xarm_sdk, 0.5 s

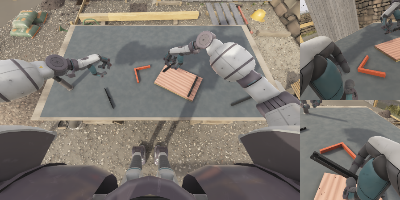R 618 -136 125, -32 25 -92, 61 79 0, 2, tips 25 42 133, 27 72 135, 9 56 79. L 566 274 149, 3 -47 -88, -80 52 -30, 8, tips 24 -38 133, 26 -78 135, 8 -54 93. Base. Head 0 68. Camera 130 0 724, 38 0 -93, 0 -100 0
right.set_servo_cartesian([617.6, -136.2, 124.9, 179.8, -23.7, 142.7])
right.set_gripper_position(11)
right.move_thumb(24.8, 42.3, 132.9)
right.move_index(26.9, 72.4, 135.2)
right.move_middle(8.6, 56.1, 78.6)
left.set_servo_cartesian([566.3, 274.5, 149.3, -161.0, -21.3, -130.2])
left.set_gripper_position(57)
left.move_thumb(24.3, -38.0, 133.3)
left.move_index(26.1, -78.3, 135.3)
left.move_middle(8.2, -54.3, 93.0)
base.move(0.0, 0.0, 0.0)
head.move(0.1, 67.9)

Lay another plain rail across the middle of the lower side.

right.set_servo_cartesian([602.6, -186.8, 86.6, 178.3, -7.3, 146.4])
right.set_gripper_position(0)
right.move_thumb(25.0, 45.5, 131.3)
right.move_index(28.0, 68.6, 133.7)
right.move_middle(8.6, 55.6, 79.0)
left.set_servo_cartesian([516.9, 307.8, 100.2, -171.2, -7.2, -141.3])
left.set_gripper_position(54)
left.move_thumb(24.4, -38.2, 133.0)
left.move_index(26.5, -78.7, 135.3)
left.move_middle(8.0, -54.6, 93.0)
